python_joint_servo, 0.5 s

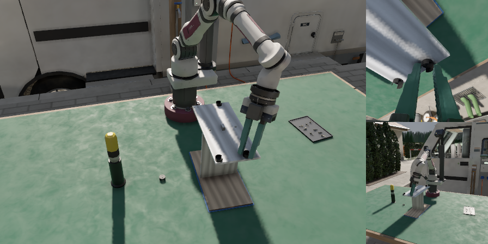R joints -10 39 69 -40 74 47, 530 17 212, 20 -26 -94, 78 63 -1, 19. Camera 1079 -308 745, -78 22 -58, 27 96 0
arm.servo_j([-0.167, 0.687, 1.213, -0.697, 1.299, 0.823])
arm.gripper.move(0.019)

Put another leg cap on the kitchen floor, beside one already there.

arm.servo_j([-0.167, 0.688, 1.213, -0.697, 1.297, 0.824])
arm.gripper.move(0.029)
